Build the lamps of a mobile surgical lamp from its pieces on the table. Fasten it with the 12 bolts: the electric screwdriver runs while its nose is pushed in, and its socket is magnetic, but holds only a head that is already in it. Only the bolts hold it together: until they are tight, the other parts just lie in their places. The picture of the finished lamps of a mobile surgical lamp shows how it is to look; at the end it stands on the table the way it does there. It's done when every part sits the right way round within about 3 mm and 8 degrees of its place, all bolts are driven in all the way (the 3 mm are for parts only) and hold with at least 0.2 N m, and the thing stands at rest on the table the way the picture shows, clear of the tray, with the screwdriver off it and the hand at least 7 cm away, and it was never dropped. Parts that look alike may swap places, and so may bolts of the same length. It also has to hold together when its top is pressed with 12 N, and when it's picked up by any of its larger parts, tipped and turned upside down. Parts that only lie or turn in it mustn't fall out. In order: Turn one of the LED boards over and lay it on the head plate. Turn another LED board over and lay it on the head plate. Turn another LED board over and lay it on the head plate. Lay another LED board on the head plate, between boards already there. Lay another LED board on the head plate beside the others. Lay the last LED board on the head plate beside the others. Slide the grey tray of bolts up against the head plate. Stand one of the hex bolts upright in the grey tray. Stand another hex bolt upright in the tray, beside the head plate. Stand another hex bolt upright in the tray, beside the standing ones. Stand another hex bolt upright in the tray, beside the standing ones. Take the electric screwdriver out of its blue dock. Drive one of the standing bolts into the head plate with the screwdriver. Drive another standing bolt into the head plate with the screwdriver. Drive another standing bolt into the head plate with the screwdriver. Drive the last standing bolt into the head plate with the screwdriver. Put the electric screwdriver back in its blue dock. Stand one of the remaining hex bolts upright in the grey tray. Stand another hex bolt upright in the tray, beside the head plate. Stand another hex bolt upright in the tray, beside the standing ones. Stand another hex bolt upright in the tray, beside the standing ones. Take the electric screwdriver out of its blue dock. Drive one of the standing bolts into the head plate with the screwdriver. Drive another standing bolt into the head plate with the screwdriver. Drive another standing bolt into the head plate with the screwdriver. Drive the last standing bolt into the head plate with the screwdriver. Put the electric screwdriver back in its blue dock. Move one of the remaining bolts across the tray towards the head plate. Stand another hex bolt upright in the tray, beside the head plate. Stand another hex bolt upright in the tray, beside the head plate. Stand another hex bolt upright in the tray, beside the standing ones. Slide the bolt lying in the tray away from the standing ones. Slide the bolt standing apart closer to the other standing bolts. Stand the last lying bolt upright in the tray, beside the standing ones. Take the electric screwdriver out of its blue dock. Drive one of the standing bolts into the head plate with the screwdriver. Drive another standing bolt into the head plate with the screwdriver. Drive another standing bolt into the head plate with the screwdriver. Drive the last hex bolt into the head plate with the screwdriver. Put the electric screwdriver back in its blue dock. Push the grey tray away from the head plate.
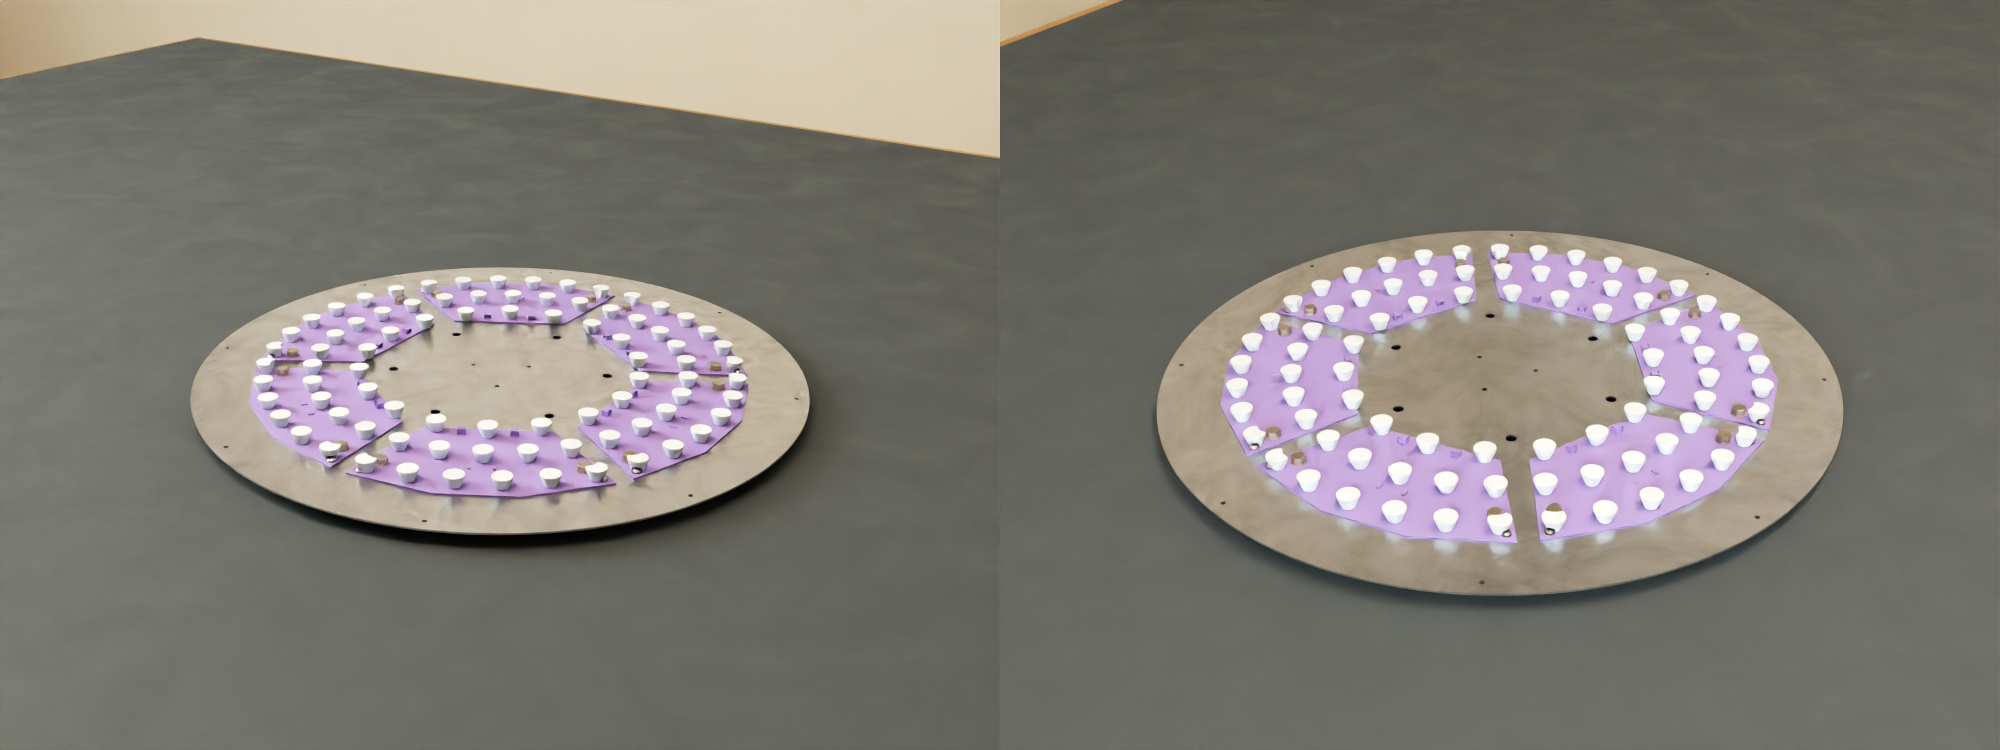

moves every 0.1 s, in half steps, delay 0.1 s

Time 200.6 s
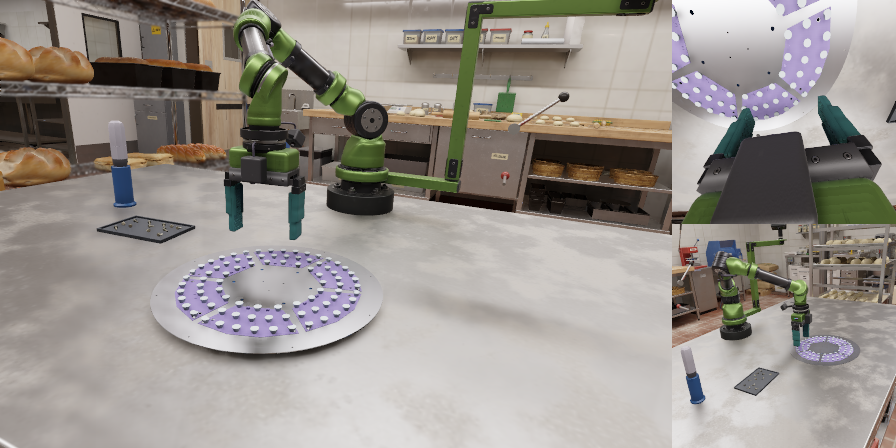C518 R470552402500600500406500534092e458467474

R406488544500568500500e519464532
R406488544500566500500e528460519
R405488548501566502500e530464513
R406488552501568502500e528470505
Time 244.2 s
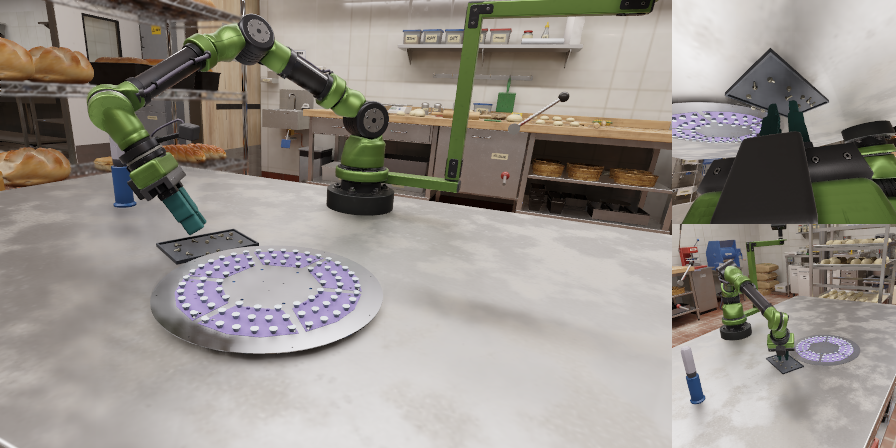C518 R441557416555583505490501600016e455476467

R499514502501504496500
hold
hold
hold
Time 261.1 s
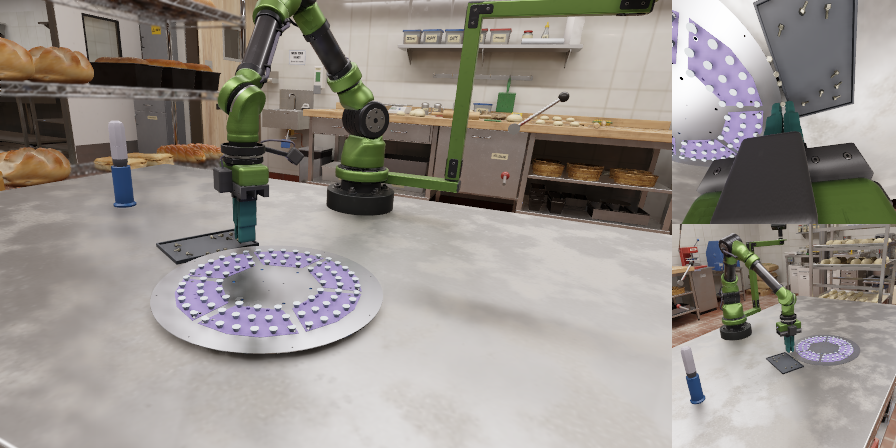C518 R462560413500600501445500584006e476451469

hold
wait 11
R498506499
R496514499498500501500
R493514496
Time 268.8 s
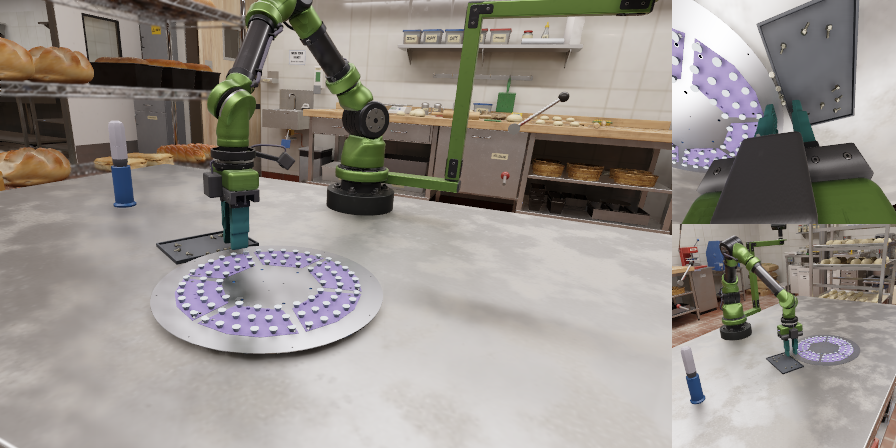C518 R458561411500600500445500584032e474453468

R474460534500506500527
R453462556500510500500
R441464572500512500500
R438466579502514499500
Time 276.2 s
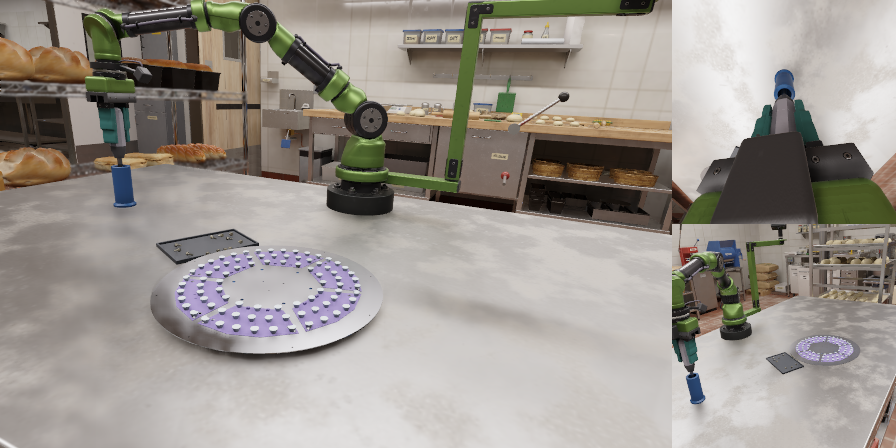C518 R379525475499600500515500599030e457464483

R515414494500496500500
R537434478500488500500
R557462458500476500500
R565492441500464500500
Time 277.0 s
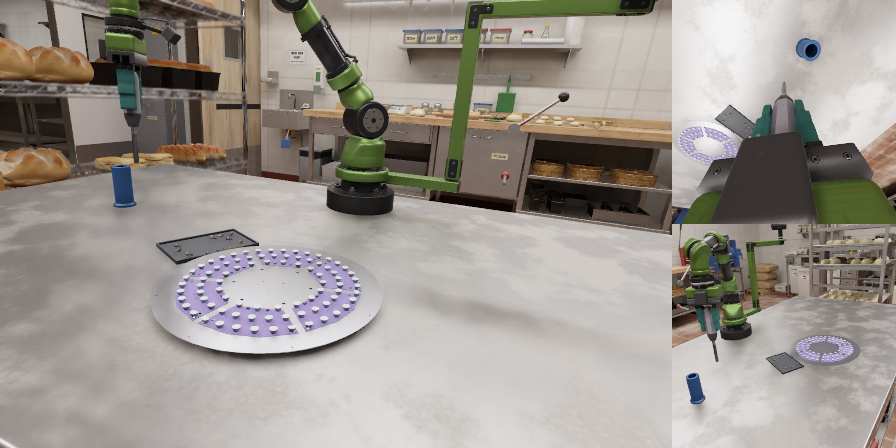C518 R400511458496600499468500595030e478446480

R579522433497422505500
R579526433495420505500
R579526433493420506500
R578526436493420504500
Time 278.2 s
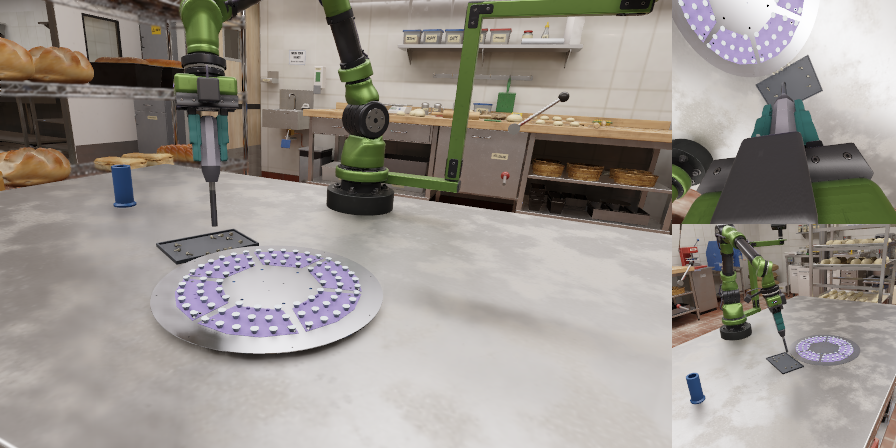C518 R449528416509598482410499456030e491440479

R513524488498488499500
R505510497
hold
R500498500500500500500
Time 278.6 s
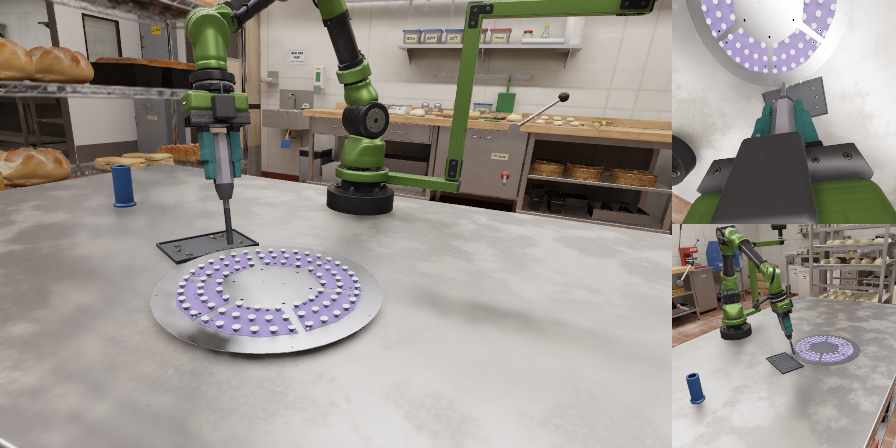C518 R454533412512598481418499443030e489441477

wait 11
R499498502
R498500507502500499500
R496502509
R494504510502500501500
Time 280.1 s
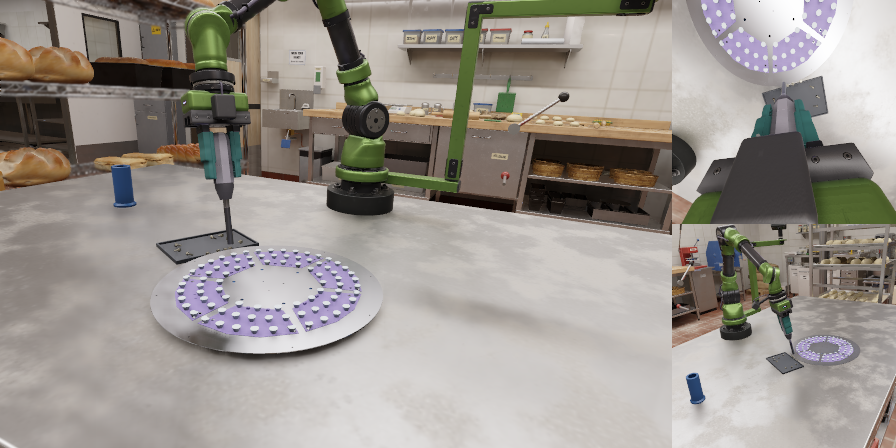C518 R454533413512598482418500443030e489441477

R495504505
R498504501
R500504500
R502504499
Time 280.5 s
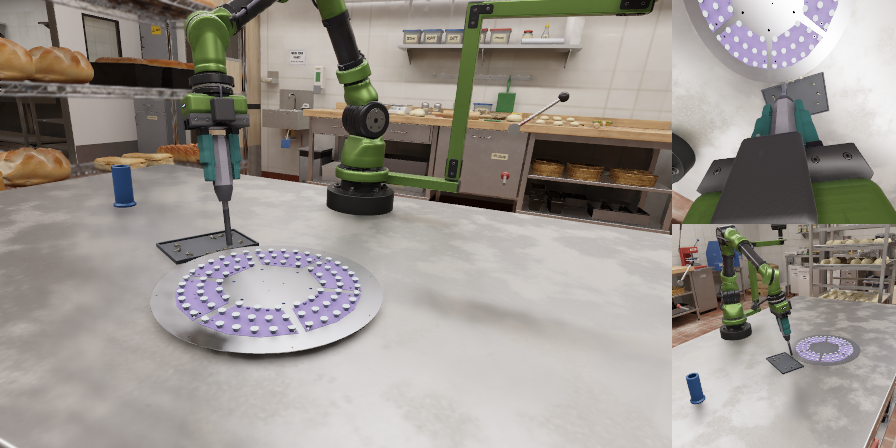C518 R453535414512598483418500443030e489441477

R502504499
hold
R500502500
hold
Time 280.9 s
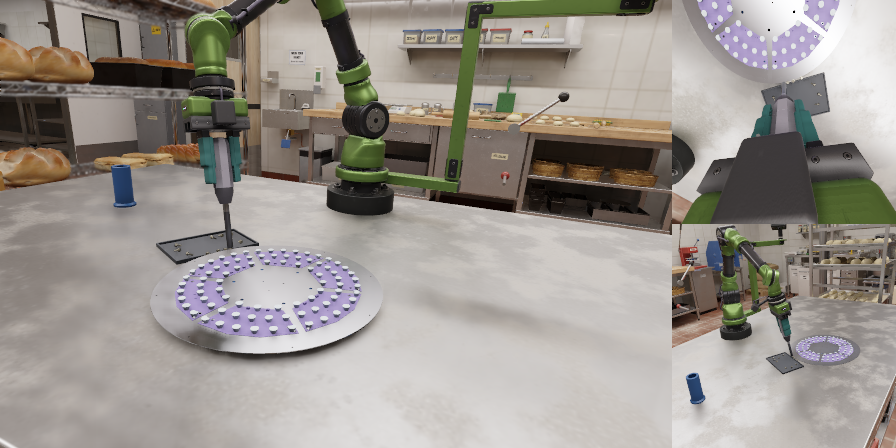C518 R453536414512598483418500443030e489441477

R500498500
hold
hold
hold
hold
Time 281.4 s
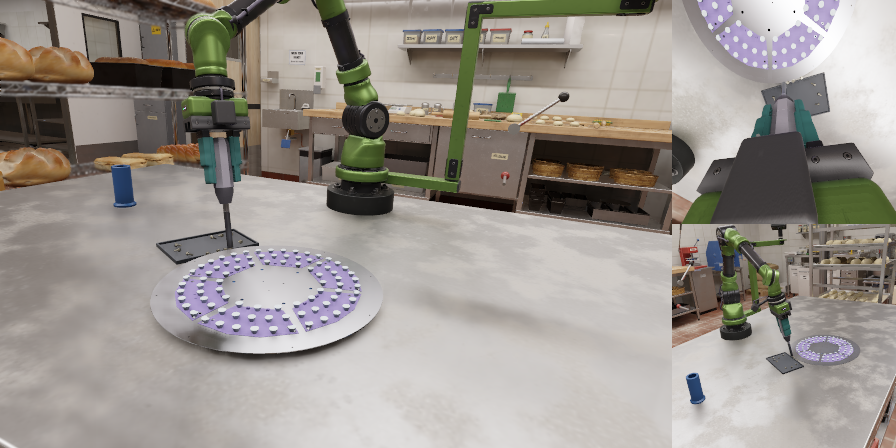C518 R453536414512598483418500443030e489441477

hold
hold
hold
hold
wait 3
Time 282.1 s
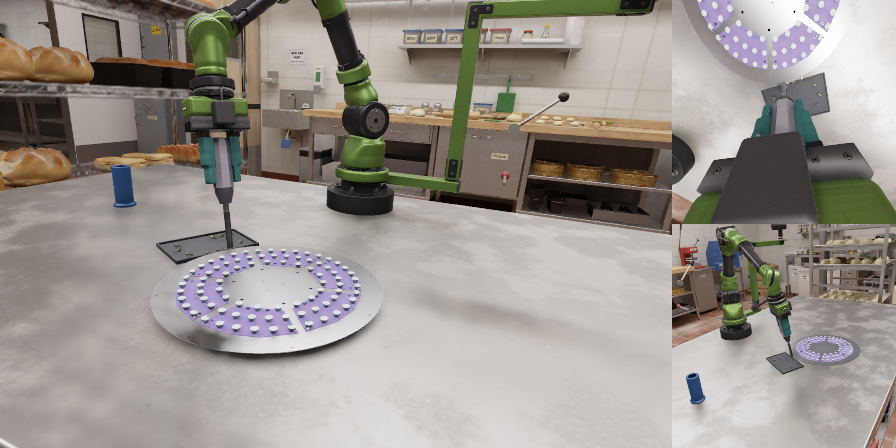C518 R453536414512598483418500443030e489441477

R498500499
hold
R498502499
R499502502
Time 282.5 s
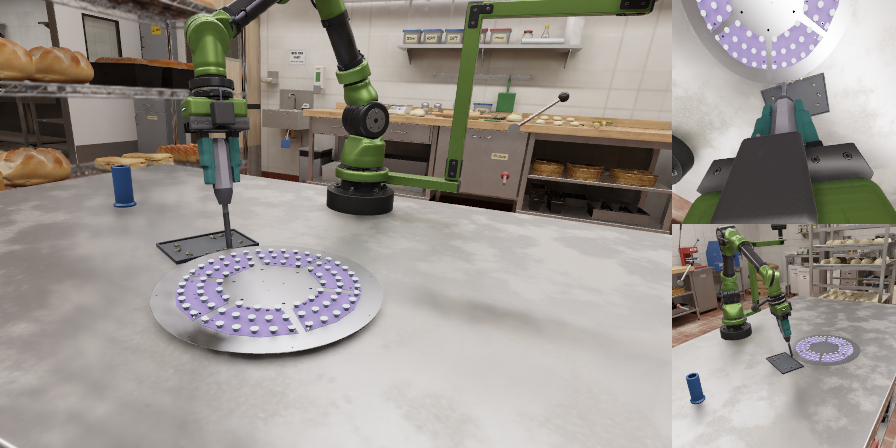C518 R453536414512598483418500443030e488442477

R501502504
R503502503
hold
R504502501
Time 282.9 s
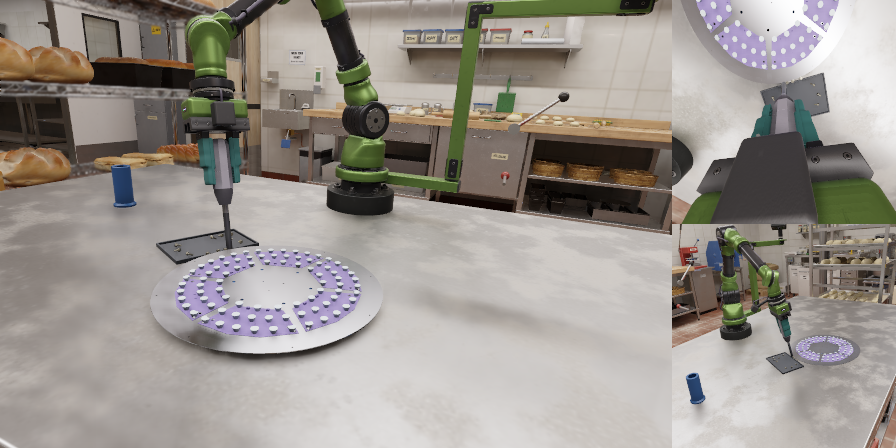C518 R453536414511598482418499443030e488441477

R506500498
R503500497
R501500496
R499502496
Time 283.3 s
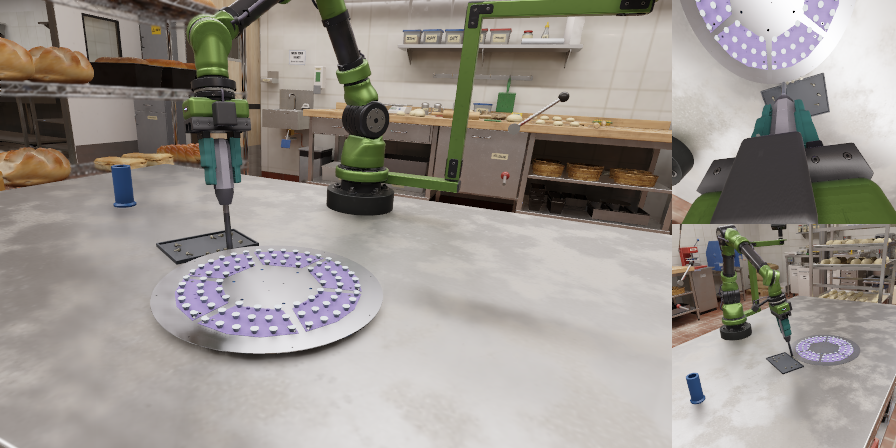C518 R453536413511598483418500443030e489441477

R498502499
R496500501
hold
R499502502
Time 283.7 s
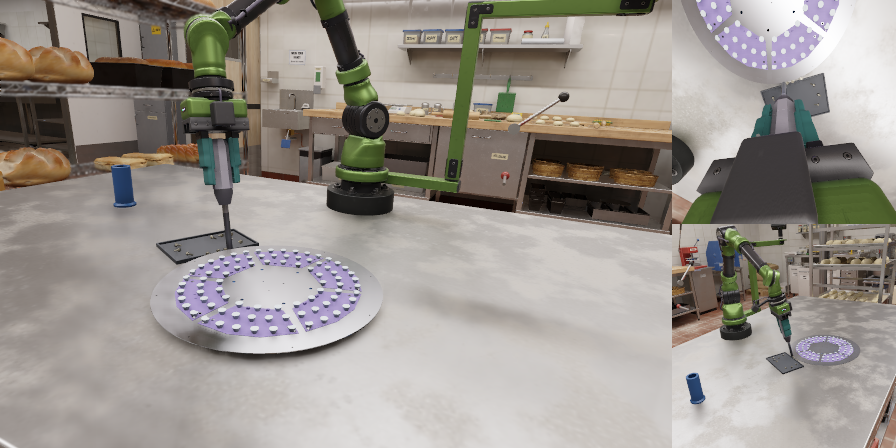C518 R453536413512598483418500443030e488442477

hold
R501500502
R502500499
hold
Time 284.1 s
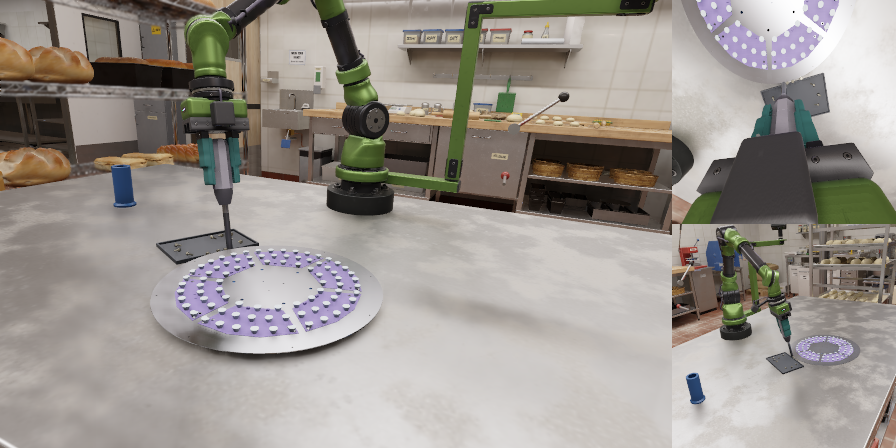C518 R453536414512598483418500443030e488442477

hold
hold
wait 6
R500496500
R501484502
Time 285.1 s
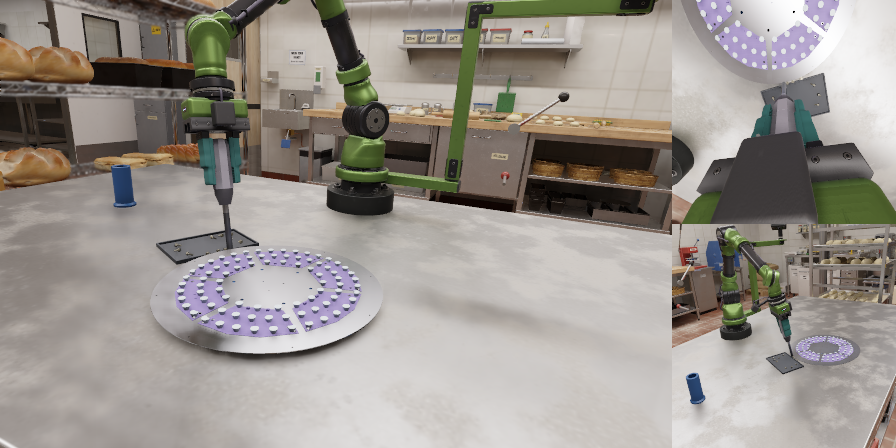C518 R453536414512598483418500443030e488442477

R502472499500498500500
R505470495
R506476490
R504486493
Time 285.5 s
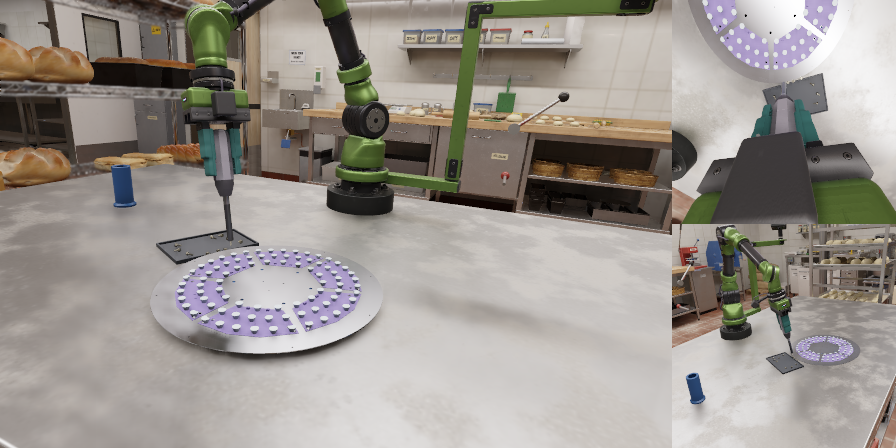C518 R454532413512598483418500443030e490441478

hold
hold
hold
hold
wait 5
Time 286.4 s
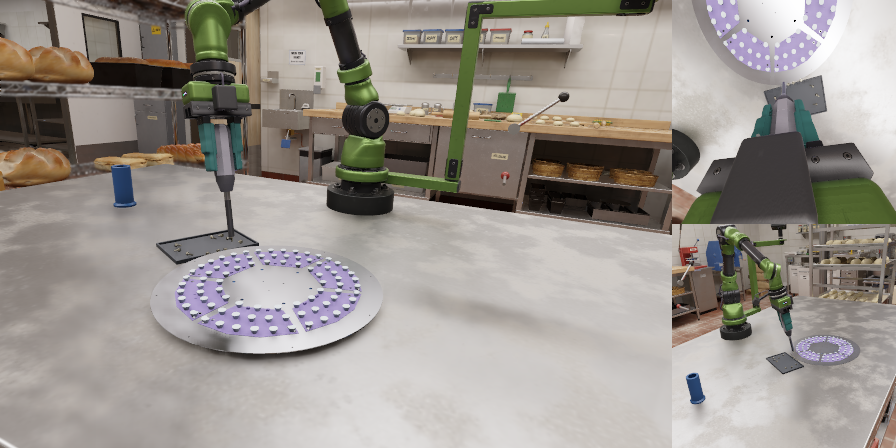C518 R454530412512598483418500443030e491440478

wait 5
R506498492502508501500
R514496484507520504500
R523492471512534507500
R532488458517546508500
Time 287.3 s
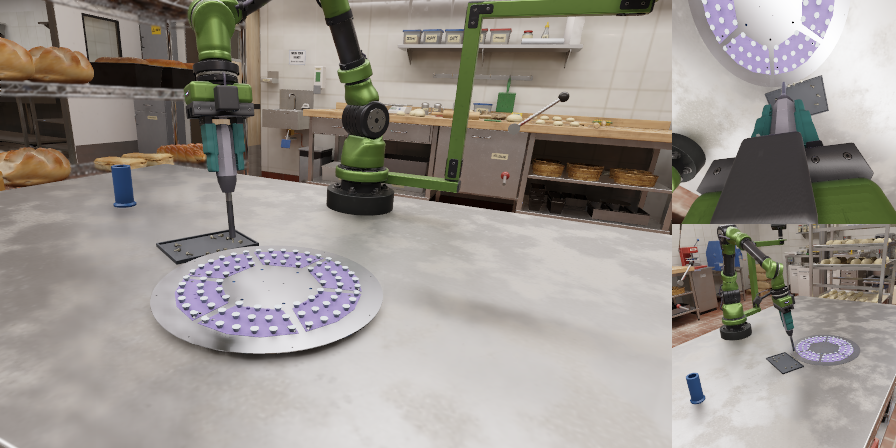C518 R456530411509598485414500448030e492440476

R538490455520552507500
R536494457518552506500
R527504470513538503500
R514514484506518500500
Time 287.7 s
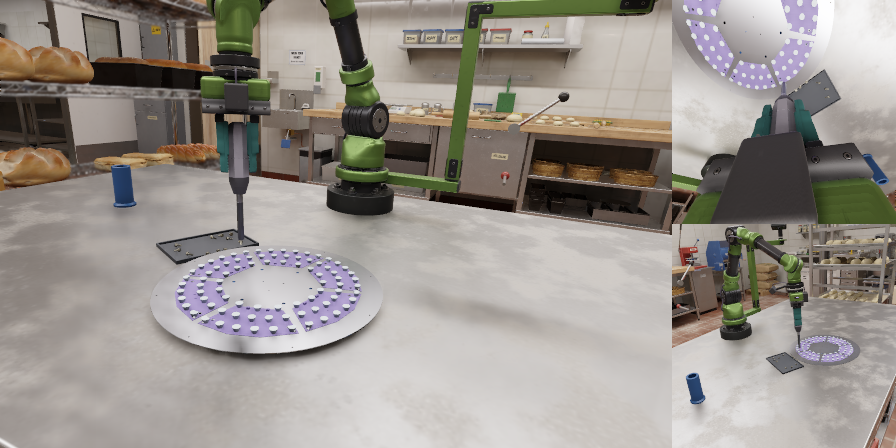C518 R463528402501600497402500483030e495442468

R505514495502506499500
hold
hold
R500498500500500500500
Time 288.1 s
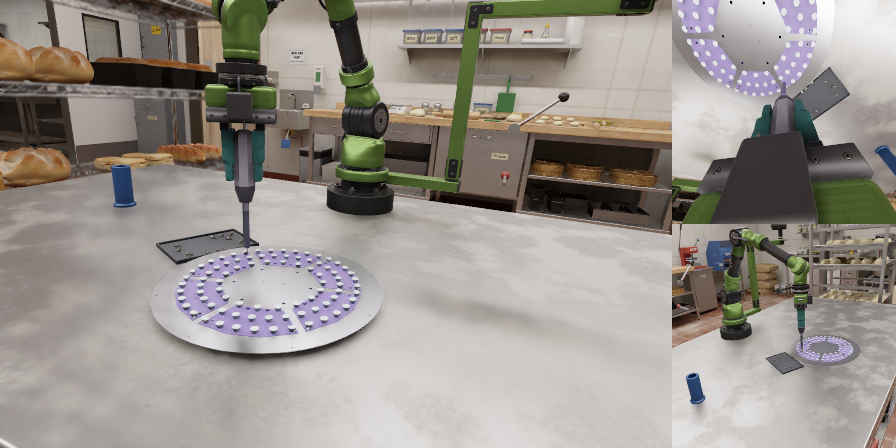C518 R465531400501600501400501491030e495444465

hold
hold
hold
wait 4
R499502502
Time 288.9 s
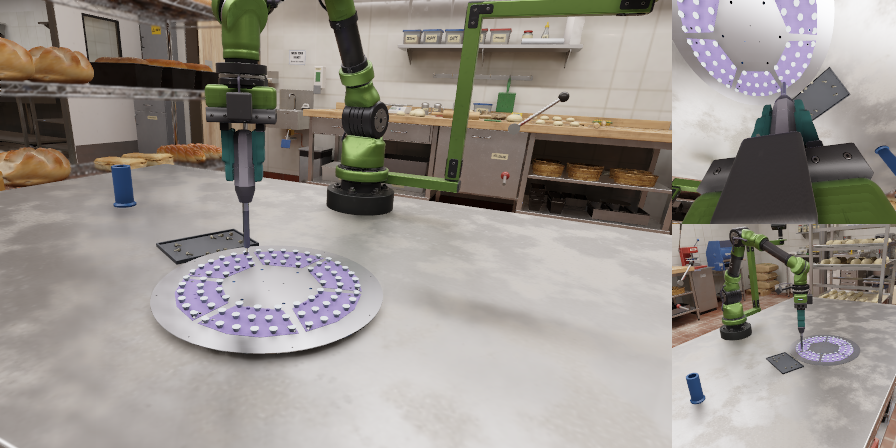C518 R465531400501600501400501491030e495444465

R497508505
R497510505
R499508502
R500506500
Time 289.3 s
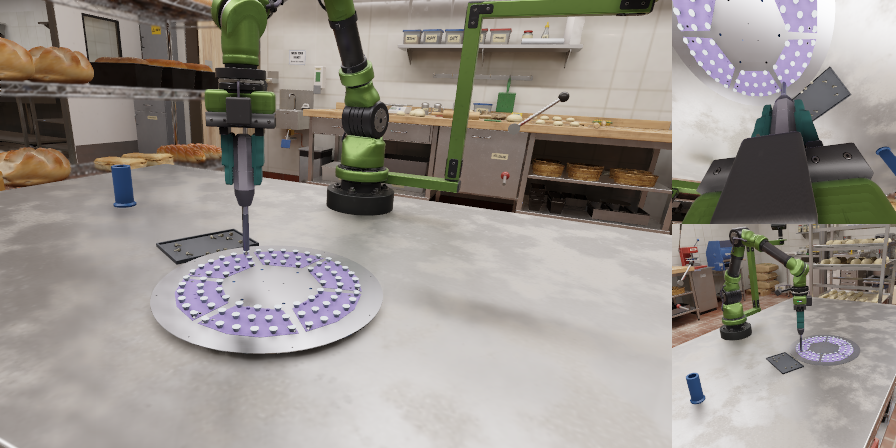C518 R465533400501600501400501491030e494444465

R500506500
R500504500
hold
R500500500
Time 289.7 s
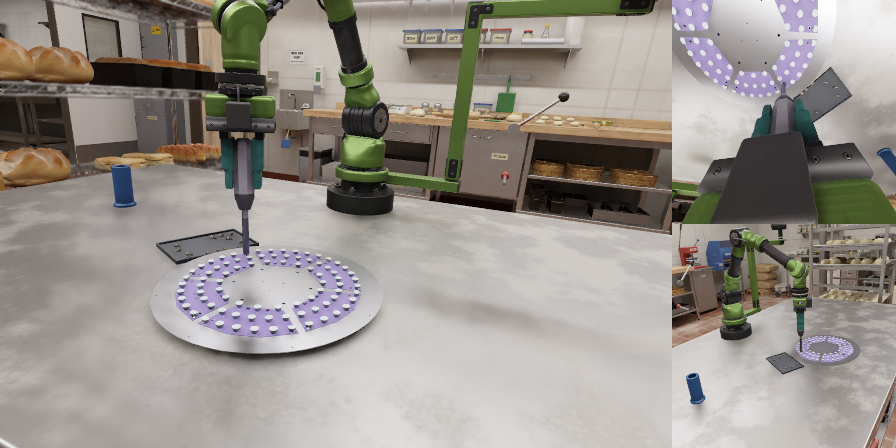C518 R465534400501600501400501491030e494444464

R500504500
R500506500
R500504500
R500498500
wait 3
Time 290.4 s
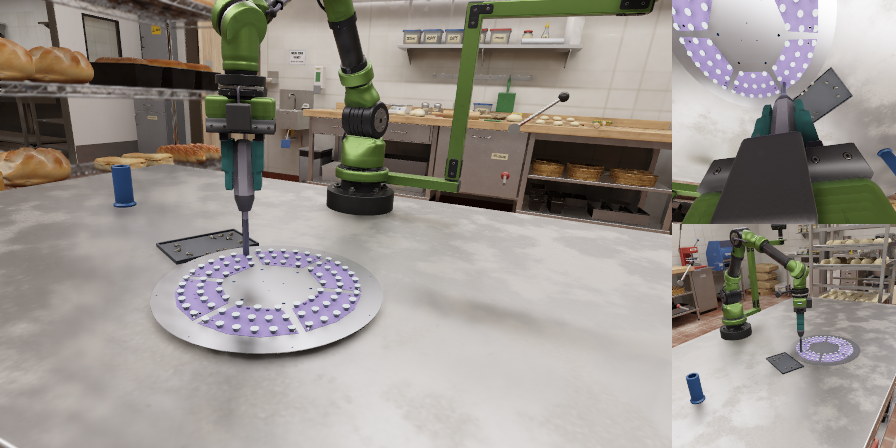C518 R465534400501600501400501491030e494444464

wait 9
R502500499
R502500501
hold
R501502504
R499502504
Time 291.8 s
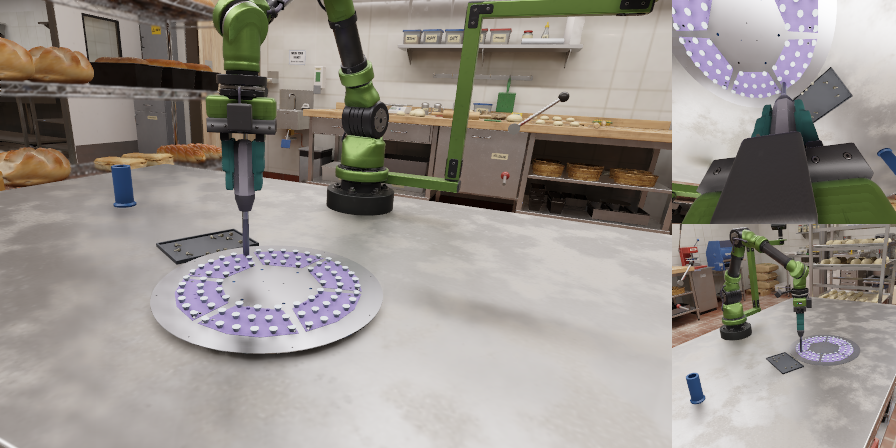C518 R465534400500600500400500491030e494444464

R499502502
R498502501
R499502498
hold
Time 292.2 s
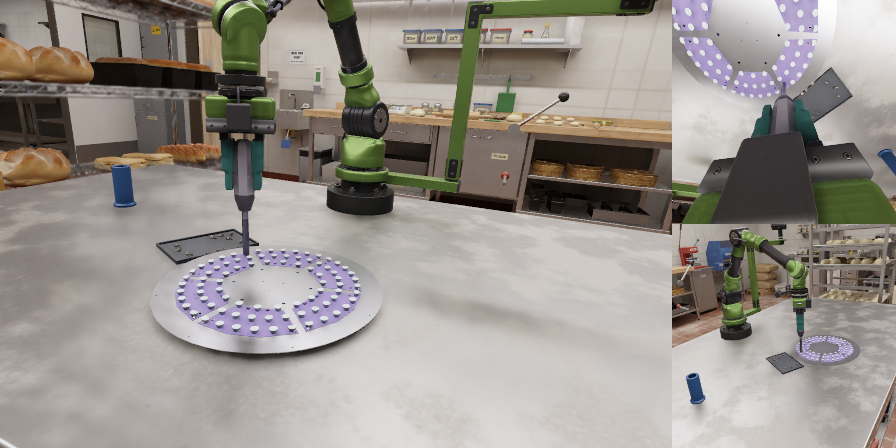C518 R465534400501600500400501491030e494444465

R501502498
R504502499
hold
R502502501
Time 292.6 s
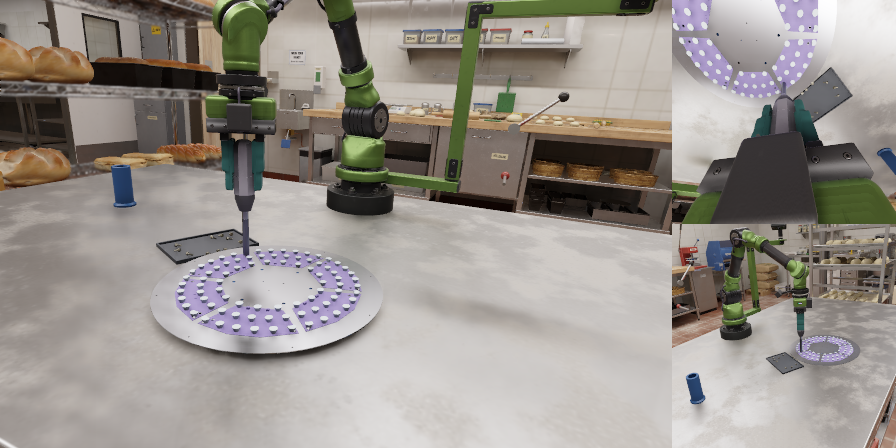C518 R465534400500600501400500491030e494444464

R501502502
R500504500
R500508500
R500510500
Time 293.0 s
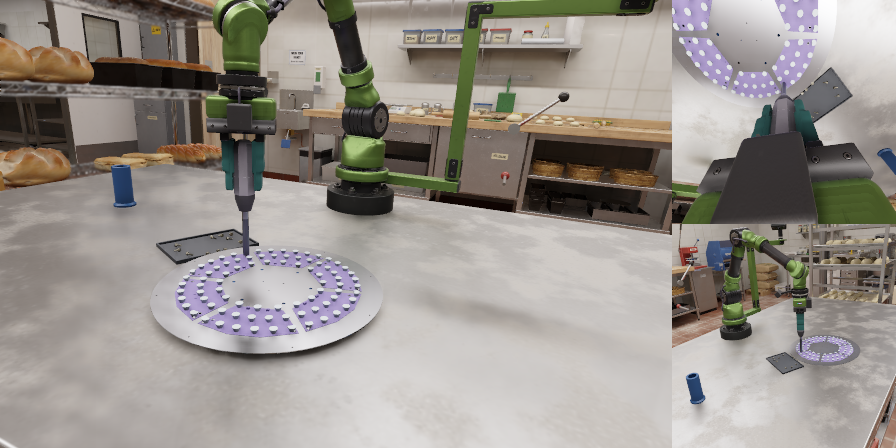C518 R465535400500600500400500491030e494444464

R501510502
hold
R500508500
hold
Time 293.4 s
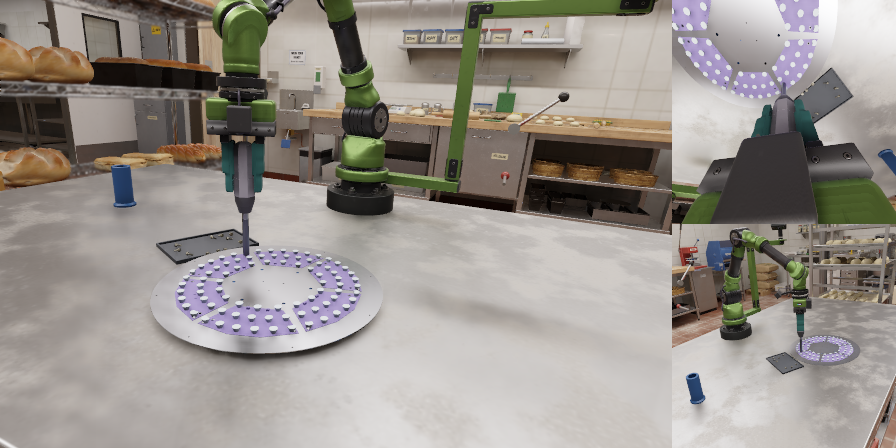C518 R465535400500600500400500491030e494444464

R502508499
hold
hold
hold
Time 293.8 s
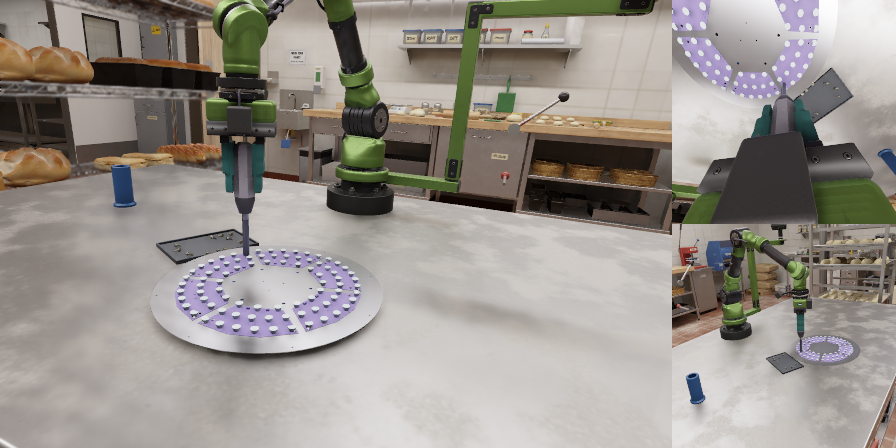C518 R465535400500600501400500491030e494444464

R500508500
R502510501
hold
hold
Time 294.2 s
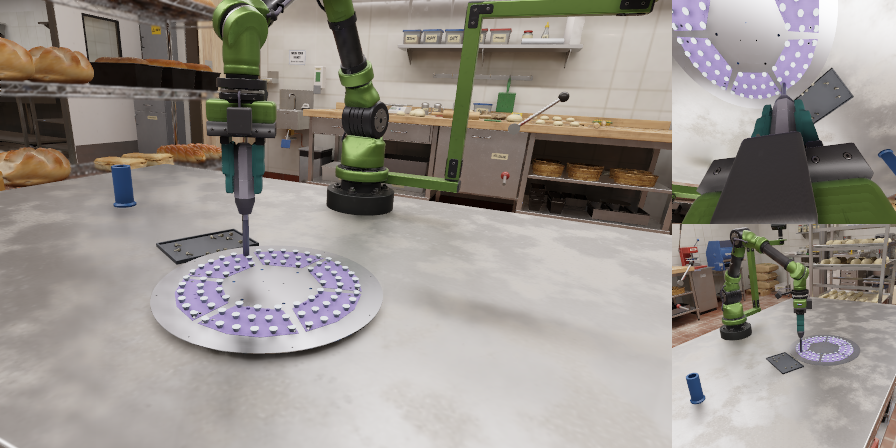C518 R465536400500600500400500491030e494444464

hold
R501508502
hold
R500508500
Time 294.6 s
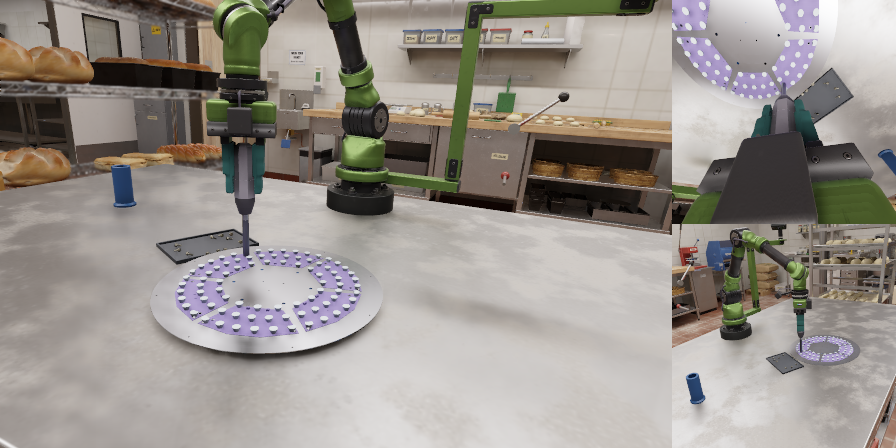C518 R465536400500600500400500491030e494444464

hold
hold
R501508502
hold
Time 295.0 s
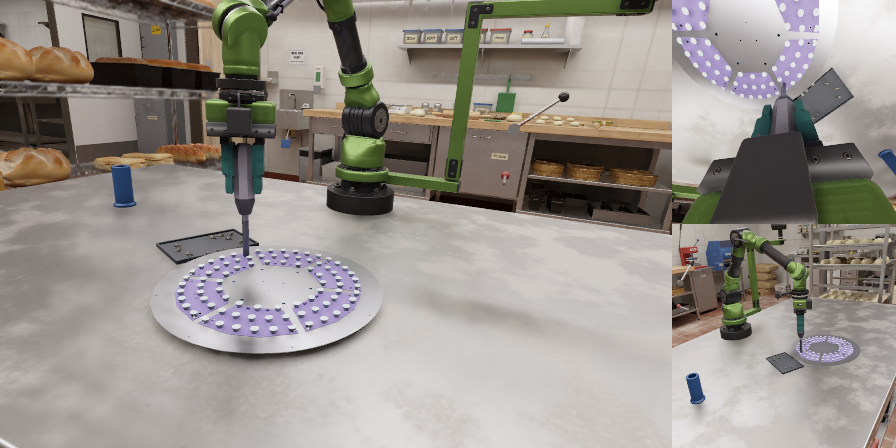C518 R465536400500600500400500491030e494444464

hold
hold
hold
R500508500
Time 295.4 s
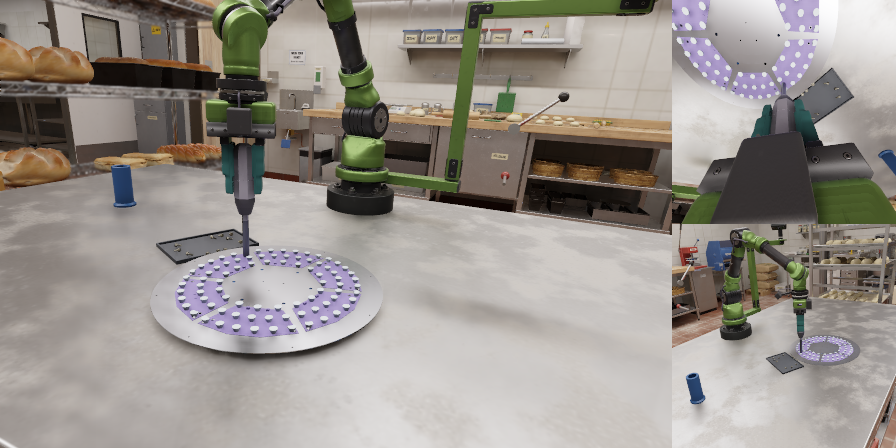C518 R465536400500600500400500491030e494444464

hold
R502508499
hold
hold
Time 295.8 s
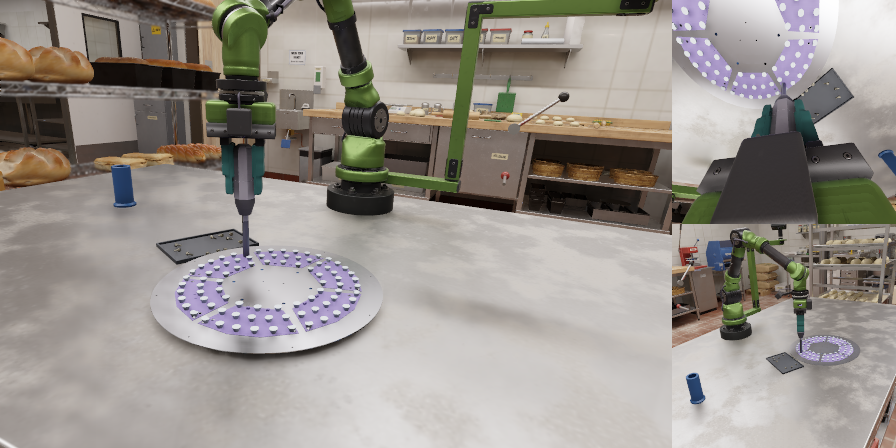C518 R465536400500600501400500490030e494444464

R500508500
hold
R501508502
hold
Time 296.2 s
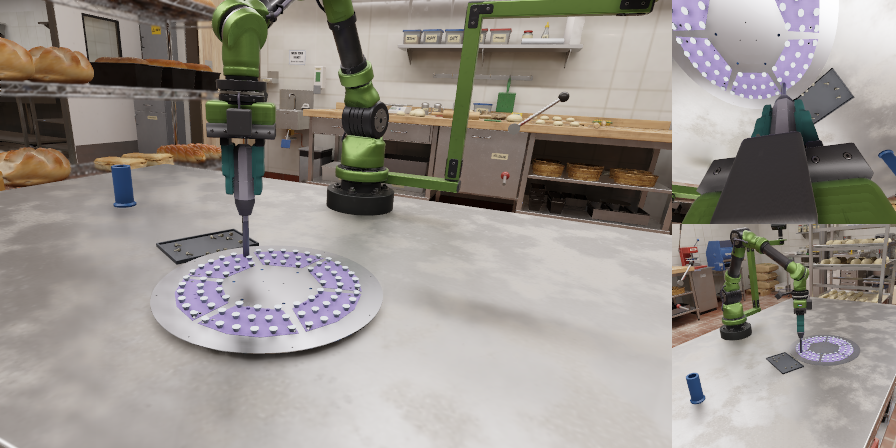C518 R465536400500600501400500491030e494445464

hold
hold
hold
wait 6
R500498500
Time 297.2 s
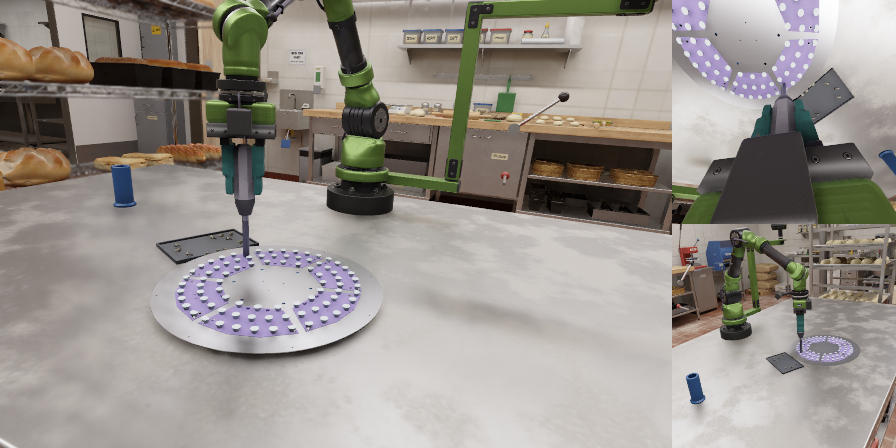C518 R465536400500600500400500491030e494444464

R500472500
R500458500
R498466501
hold
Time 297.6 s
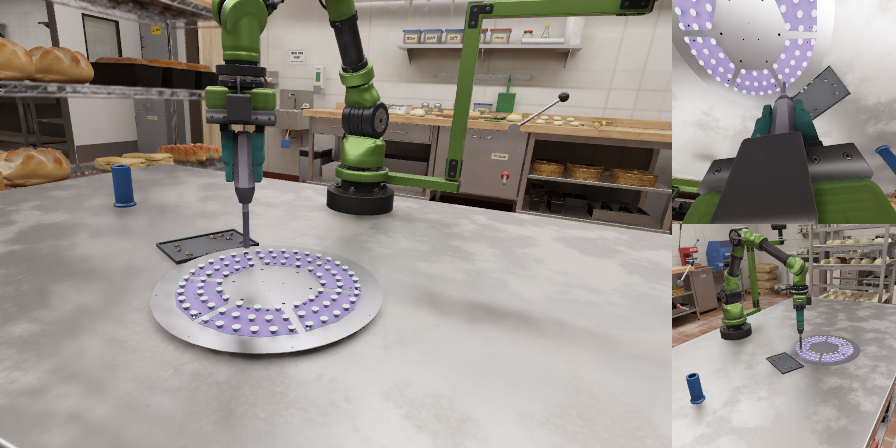C518 R465530400501600501400501491030e495443465

hold
hold
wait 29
R497498503498496501500
R488498509494486500500
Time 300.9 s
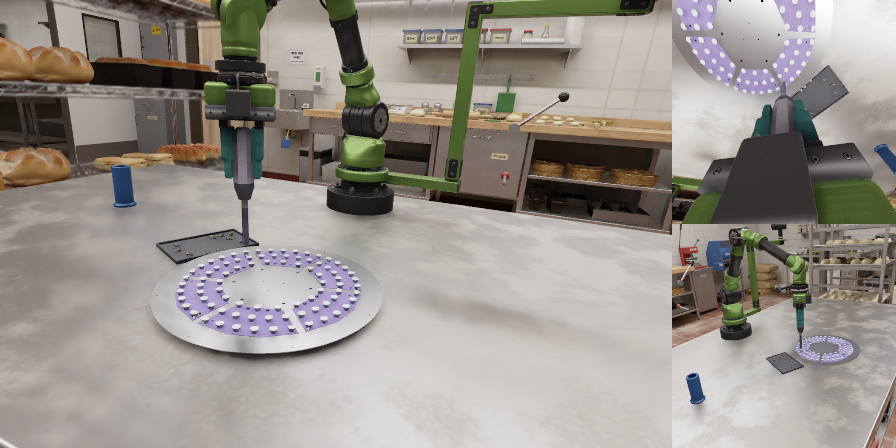C518 R465530401501600500400501491030e495443465

R476496519489472499500
R461496531484454496500
R452498538481444493500
R455502539481444491500
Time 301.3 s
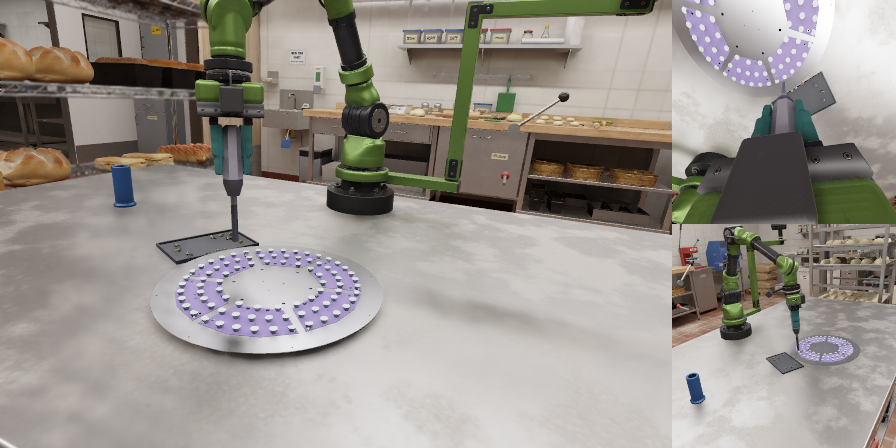C518 R457530407505599490408501460030e492441473

R465506532483452492500
R482516517491470496500
R495520505
R500512500500498500500
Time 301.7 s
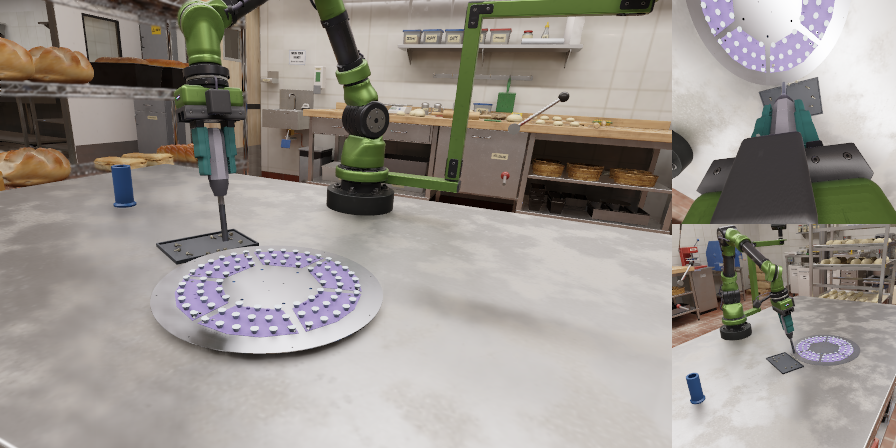C518 R452533411512598484420500440030e488442476

hold
hold
hold
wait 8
R497500505
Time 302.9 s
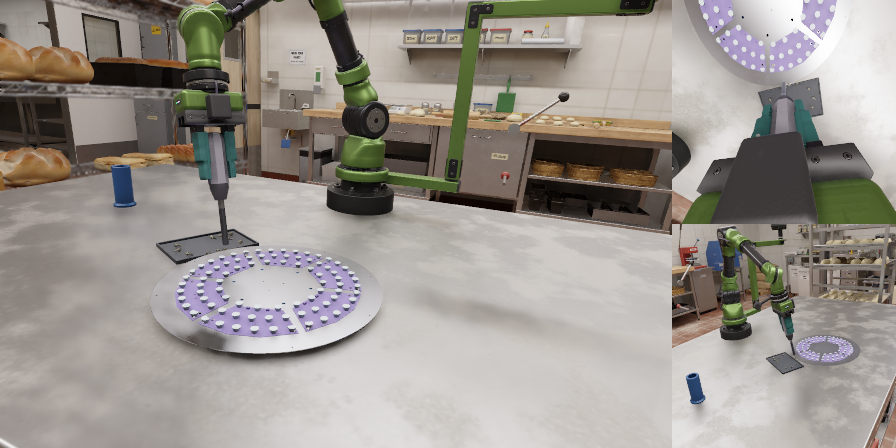C518 R452533411512598484420500440030e487442476

R496502507
R494504508
R496504507
R499506504
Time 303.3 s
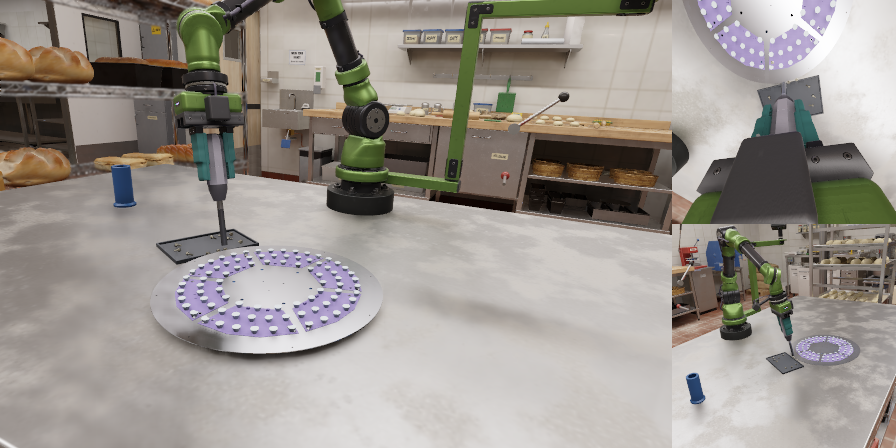C518 R451534412512598484420500440030e487442476

R500506500
R501504498
R501502498
R502502499
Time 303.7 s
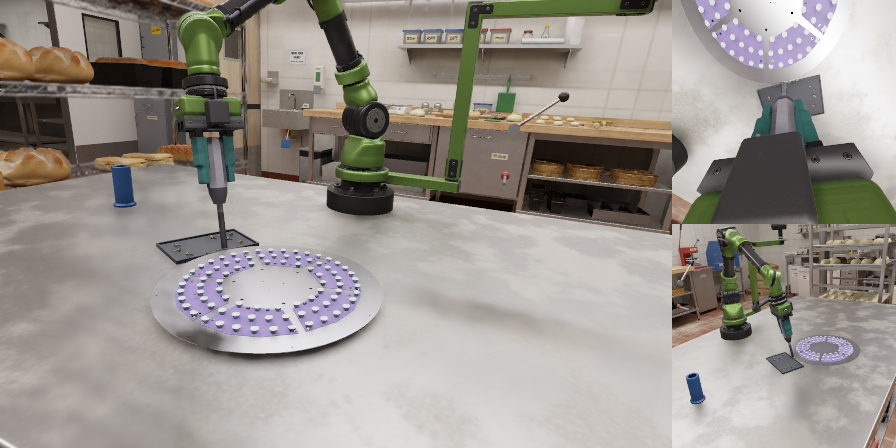C518 R451535412512598484420500440030e487443476

R500504500
R500498500
hold
hold
